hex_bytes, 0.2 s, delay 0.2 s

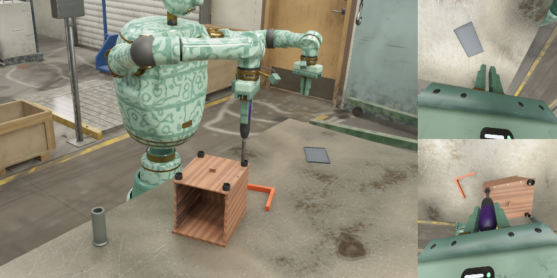R 125 465 1235, 2 100 -2, -34 -1 -94, 30. L 418 544 1769, -1 100 0, -77 0 64, 8. Base. Camera 809, 1 40 92, 100 -3 0

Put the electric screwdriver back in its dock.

80B7F47E1800800800CFA800800800800800800EA7800800800
